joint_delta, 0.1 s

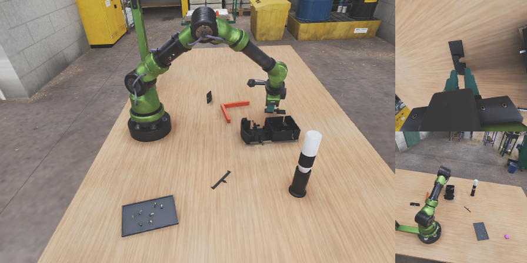R joints 20 47 30 90 -6 49 -8, 495 102 35, 8 44 -89, -15 -88 -45, 18. Camera 260 -793 579, -7 80 -60, 100 5 -5

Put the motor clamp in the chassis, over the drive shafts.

R384486413424408588581512
